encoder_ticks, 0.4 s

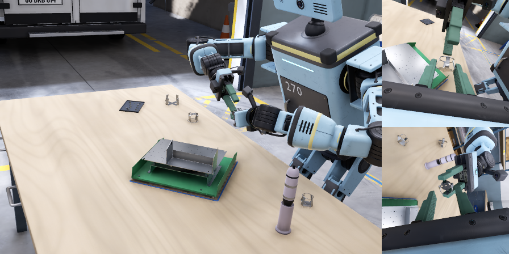R joints 105 43 -83 120 -79 30 -101, 432 23 1051, 7 90 -42, 16 41 90, 38. L joints 93 52 -74 108 140 -51 -62, 439 71 1030, -18 -93 -32, -98 15 12, 35. Torso joints 428. Base. Camera 1233 1178 1546, -45 -81 -39, -89 46 6
3237,2537,1104,3415,1146,2389,902,38,3101,2637,1211,3276,3644,1464,1338,35,428,0,0,2048

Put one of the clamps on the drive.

3255,2505,1069,3403,1098,2357,950,38,3103,2637,1212,3277,3643,1464,1340,27,428,0,0,2048
